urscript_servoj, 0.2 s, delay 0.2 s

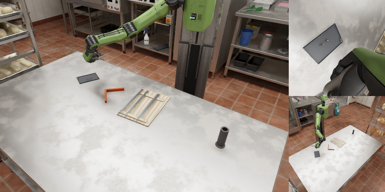R joints 31 47 51 -100 -3, 345 -643 151, -84 -7 -54, 43 -70 -57, 21, tips 16 22 124, 24 57 125, 7 59 125, -11 43 56. Torso joints 737. Base. Camera 1529 183 845, -75 -29 -59, -35 94 0
servoj([0.5460, 0.8232, 0.8919, -1.7441, -0.0572])
rq_move(198)
set_thumb([0.016, 0.022, 0.124])
set_index([0.024, 0.057, 0.125])
set_middle([0.007, 0.059, 0.125])
set_ring([-0.011, 0.043, 0.056])
set_torso([0.737])
set_base([0.000, 0.000, 0.0000])

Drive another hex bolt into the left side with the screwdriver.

servoj([0.5661, 0.8414, 0.8733, -1.7548, 0.2210])
rq_move(239)
set_thumb([0.015, 0.040, 0.119])
set_index([0.023, 0.049, 0.122])
set_middle([0.006, 0.050, 0.121])
set_ring([-0.010, 0.043, 0.056])
set_base([0.000, 0.000, 0.0002])
